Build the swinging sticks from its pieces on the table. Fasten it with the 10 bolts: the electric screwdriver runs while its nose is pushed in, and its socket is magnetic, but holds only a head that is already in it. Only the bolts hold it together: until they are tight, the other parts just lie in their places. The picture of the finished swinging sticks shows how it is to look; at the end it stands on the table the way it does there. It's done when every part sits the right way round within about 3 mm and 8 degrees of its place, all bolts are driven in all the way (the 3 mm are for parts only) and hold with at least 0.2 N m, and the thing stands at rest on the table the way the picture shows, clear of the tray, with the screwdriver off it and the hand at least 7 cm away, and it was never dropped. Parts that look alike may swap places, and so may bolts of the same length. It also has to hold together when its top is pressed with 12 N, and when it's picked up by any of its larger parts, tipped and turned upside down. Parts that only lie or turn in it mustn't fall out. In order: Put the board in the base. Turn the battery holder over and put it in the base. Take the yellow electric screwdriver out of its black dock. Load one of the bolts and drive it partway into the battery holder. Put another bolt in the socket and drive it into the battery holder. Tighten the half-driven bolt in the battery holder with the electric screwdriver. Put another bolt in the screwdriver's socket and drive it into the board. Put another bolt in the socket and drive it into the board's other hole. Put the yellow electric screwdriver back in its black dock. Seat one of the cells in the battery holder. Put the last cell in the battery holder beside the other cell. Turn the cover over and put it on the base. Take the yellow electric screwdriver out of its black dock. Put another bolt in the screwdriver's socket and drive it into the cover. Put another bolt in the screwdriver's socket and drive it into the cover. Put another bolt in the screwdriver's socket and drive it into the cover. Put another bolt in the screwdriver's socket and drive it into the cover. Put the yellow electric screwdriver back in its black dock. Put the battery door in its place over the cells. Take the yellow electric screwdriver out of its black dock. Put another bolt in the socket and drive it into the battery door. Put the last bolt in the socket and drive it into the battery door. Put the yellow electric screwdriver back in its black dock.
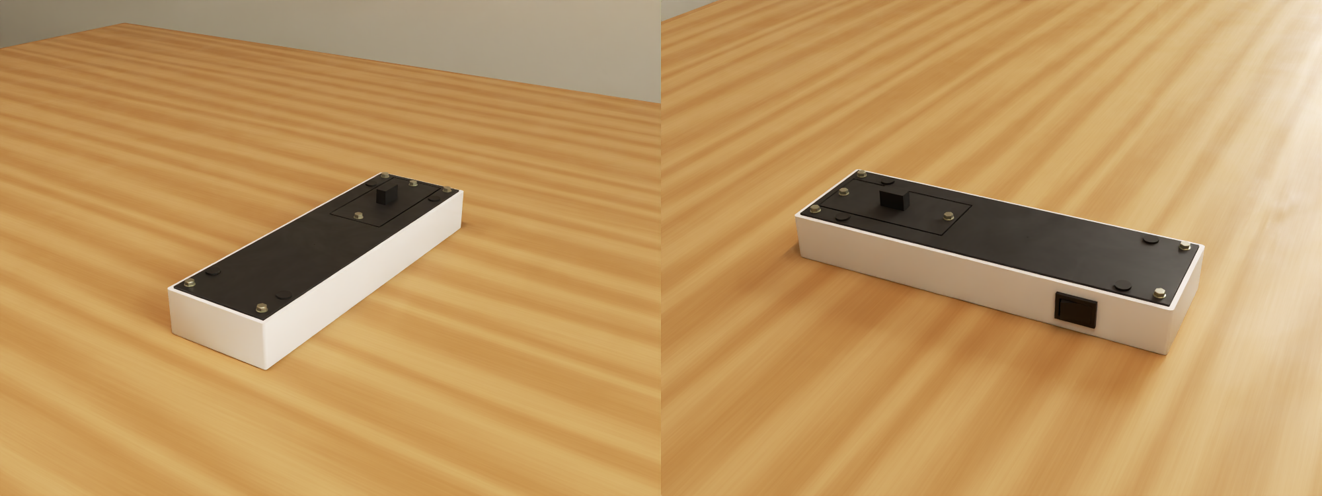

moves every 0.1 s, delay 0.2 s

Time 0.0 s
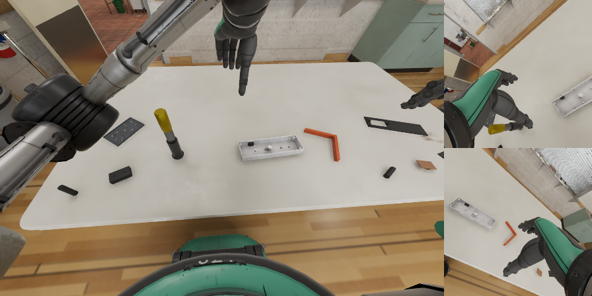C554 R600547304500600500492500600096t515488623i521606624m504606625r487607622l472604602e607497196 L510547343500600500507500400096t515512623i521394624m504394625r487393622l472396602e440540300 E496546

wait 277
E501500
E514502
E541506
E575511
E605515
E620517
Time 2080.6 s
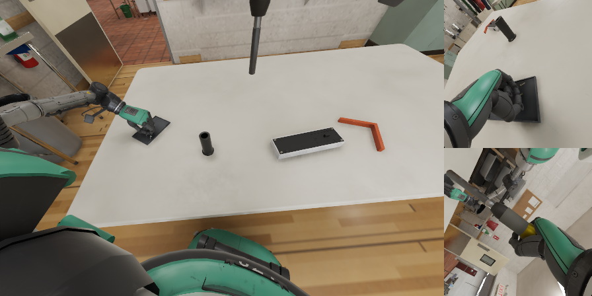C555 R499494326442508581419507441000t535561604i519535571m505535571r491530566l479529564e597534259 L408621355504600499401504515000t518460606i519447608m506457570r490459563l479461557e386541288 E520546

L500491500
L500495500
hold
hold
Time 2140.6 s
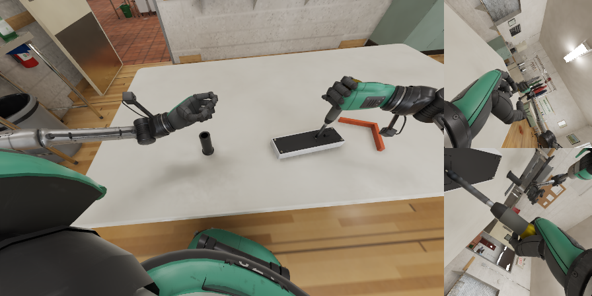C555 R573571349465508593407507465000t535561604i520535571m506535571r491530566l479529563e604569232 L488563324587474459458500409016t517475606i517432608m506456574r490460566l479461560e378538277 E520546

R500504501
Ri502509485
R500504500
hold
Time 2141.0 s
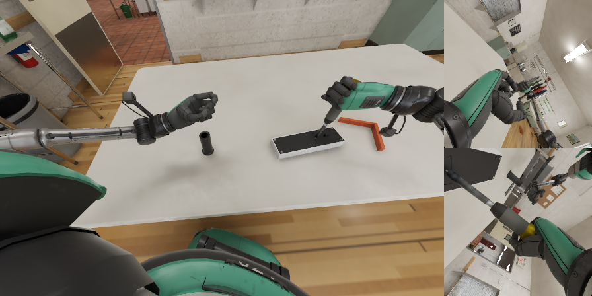C555 R573571350465508593407507464000t535561604i520535571m506535571r491530566l479529563e604569232 L488563324587474459457500409016t517475606i517432608m506456574r490460566l479461560e378538277 E520546

hold
R501504499
R501504500
Ri501509485
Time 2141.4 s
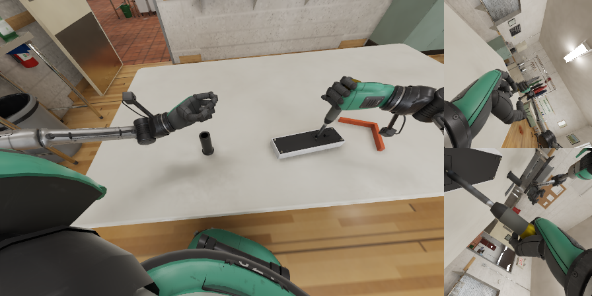C555 R573571350465508593407507464000t535561604i520535571m506535571r491530566l479529563e604569232 L488563324587474459457500409016t517475606i517432608m506456574r490460566l479461560e378538277 E520546

R500505501
Rr498512487
R500504500
hold
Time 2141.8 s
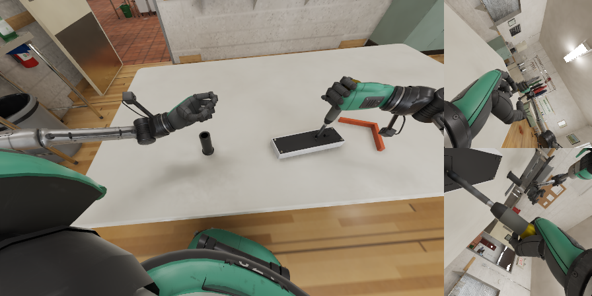C555 R573572350465509593407507464000t535561604i520535571m506535571r491530566l479529563e604569232 L488563324587474459457500409016t517475606i517432608m506456574r490460566l479461560e378538277 E520546

hold
hold
Rm499510484
hold
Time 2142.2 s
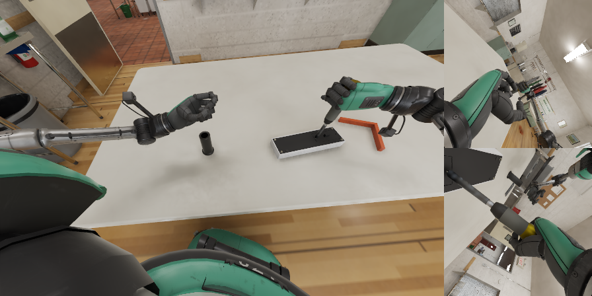C555 R573572350465509593407507464000t535561604i520535571m506535571r491530566l479529563e604569232 L488563324587474459458500409016t517475606i517432608m506456574r490460566l479461560e378538276 E520546

hold
hold
R500505500
R500506500m500510484
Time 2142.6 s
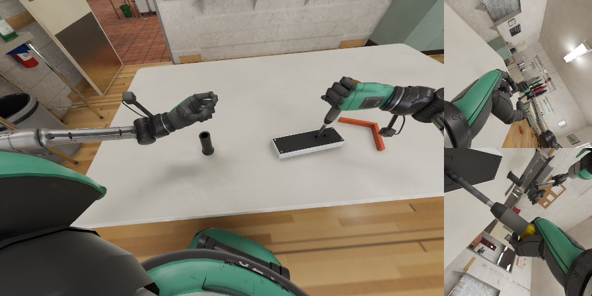C555 R573572350465509593407507464000t535561604i520535571m505535571r491530566l479529563e604569232 L488563324587474459457500409016t517475606i517432608m506456574r490460566l479461560e378538276 E520546

R500507501
R500507501
R500507501
hold
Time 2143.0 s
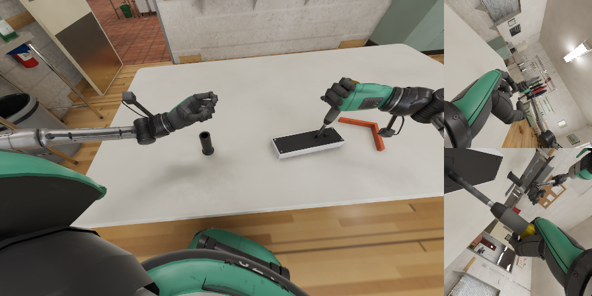C555 R573572350465509593407507464000t535561604i520535571m505535571r491530566l479529563e604569233 L488563324587474459458500409016t517475606i517432608m506456574r490460566l479461560e378538277 E520546

R500508501
hold
hold
hold
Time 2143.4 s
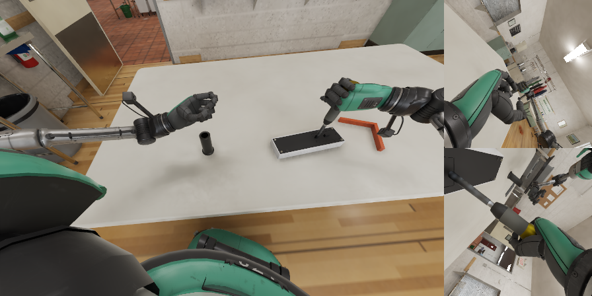C555 R573572350465509593407507465000t535561604i520535571m505535571r491530566l479529563e604569233 L488563324587474459458500409016t517475606i517432608m506456574r490460566l479461560e379538277 E520546

hold
Rr499513487
hold
hold
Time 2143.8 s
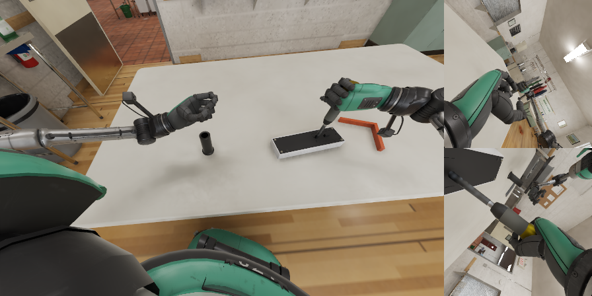C555 R573573350465509593407507464000t535561604i520535571m505535571r491530566l479529563e604569233 L488563324587474459457500409016t517475606i517432608m506456574r490460566l479461560e379538277 E520546

hold
R500507500e500502498
R500508500
hold
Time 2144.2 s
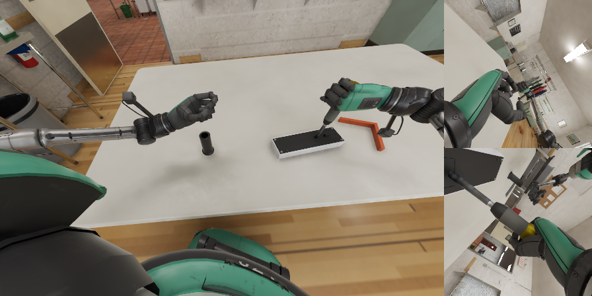C555 R573573350465509593407507465000t535561604i520535571m505535571r491530566l479529563e604569233 L488563324587474459457500409016t517475606i517432608m506456574r490460566l479461560e379538277 E520546

hold
hold
Rl499509485
hold
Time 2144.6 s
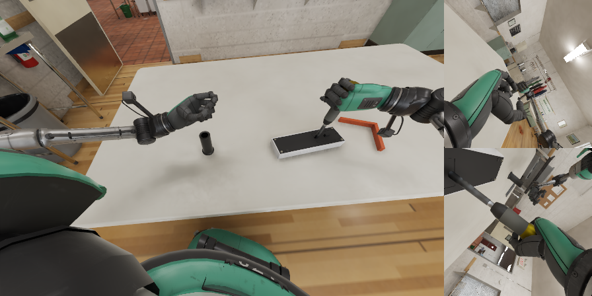C555 R573573350465509593407507464000t535561604i520535571m505535571r491530566l479529563e604569233 L488563324587474459457500409016t517475606i517432608m506456574r490460566l479461560e378538277 E520546

hold
R501509500
hold
hold
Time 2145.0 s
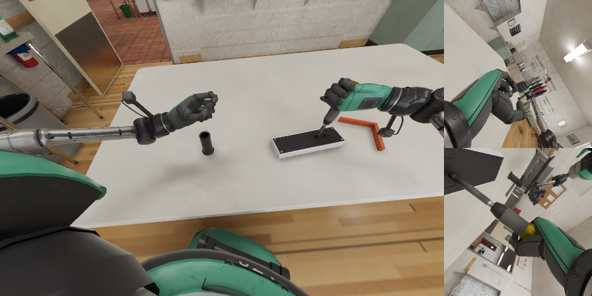C555 R573573350465509593407507464000t535561604i520535571m505535571r491530566l478529563e604569233 L488563324587474459458500409016t517475606i517432608m506456574r490460566l479461560e379538277 E520546

Rr498513487
hold
hold
hold
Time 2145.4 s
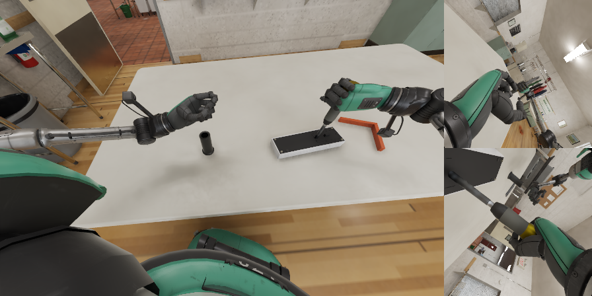C555 R573573350465509593407507464000t535561604i520535571m505535571r491530566l478529563e604569233 L488563324587474459458500409016t517475606i517432608m506456574r490460566l479461560e379538277 E520546

Rl500510484
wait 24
Ri502509485
hold
hold
hold
hold
hold
Rm500510483
hold
hold
hold
hold
hold
hold
Rl499509484
Ri501509485
hold
hold
Rr499513488
Rm499510484
hold
Rl500510484
hold
hold
